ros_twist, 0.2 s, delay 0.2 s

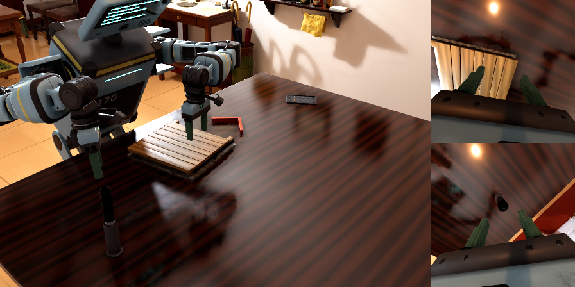R 589 -408 289, 16 0 -99, 82 -56 13, 60. L 498 51 177, 0 0 -100, 15 -99 0, 74. Base. Camera 1468 -916 920, -58 64 -50, 74 67 0

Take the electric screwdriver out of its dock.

right_twist: {linear: {x: 0.018, y: 0.000, z: -0.016}, angular: {x: -0.01, y: 0.16, z: 0.07}}
right_gripper: {position: 0.060}
left_twist: {linear: {x: 0.000, y: 0.000, z: 0.000}, angular: {x: 0.00, y: 0.00, z: 0.00}}
left_gripper: {position: 0.074}
cmd_vel: {linear: {x: 0.000, y: 0.000}, angular: {z: 0.00}}
